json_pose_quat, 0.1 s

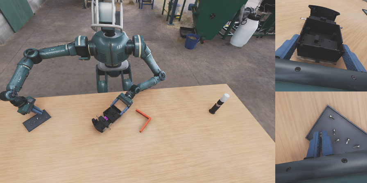R 422 -523 35, 1 37 -93, 100 -1 0, 6. L 466 6 47, 60 -73 -31, -77 -64 0, 93. Base. Camera 1002 27 863, -64 15 -75, 15 99 6
{"right": {"position": [0.422, -0.523, 0.035], "rotation": [0.133, -0.699, -0.689, -0.136], "gripper": 0.006}, "left": {"position": [0.466, 0.006, 0.047], "rotation": [0.250, 0.731, -0.346, 0.532], "gripper": 0.093}, "base": [0.000, 0.000, 0.000]}

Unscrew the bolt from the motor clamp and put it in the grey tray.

{"right": {"position": [0.423, -0.524, 0.033], "gripper": 0.000}, "left": {"position": [0.467, 0.006, 0.046], "rotation": [0.251, 0.732, -0.345, 0.531], "gripper": 0.084}}
